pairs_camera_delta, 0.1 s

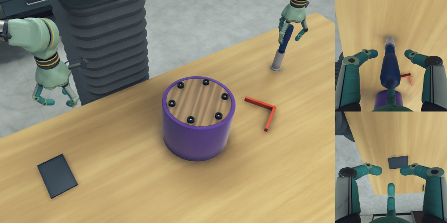R -316 -33 929, -1 65 76, -8 75 -65, 44, tips 0 -30 133, 26 15 133, -26 15 132. L 512 -323 1323, 1 67 75, 97 18 -17, 69, tips 0 43 147, 37 -21 147, -37 -21 147. Base. Camera 973, 0 -65 -76

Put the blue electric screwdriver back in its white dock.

R: position x=+0 y=+0 z=+0 rotation rx=+0.0 ry=+0.1 rz=+0.0 thumb thumb_x=+0 thumb_y=+0 thumb_z=+0 index index_x=+0 index_y=+0 index_z=+0 middle middle_x=+0 middle_y=+0 middle_z=+0 | L: position x=-1 y=-30 z=-34 rotation rx=+0.0 ry=-0.1 rz=+0.1 grip=+2 thumb thumb_x=+0 thumb_y=+1 thumb_z=+0 index index_x=+1 index_y=+0 index_z=+0 middle middle_x=-1 middle_y=+0 middle_z=+0 | base forward=+0 left=+0 turn_left=+0.0
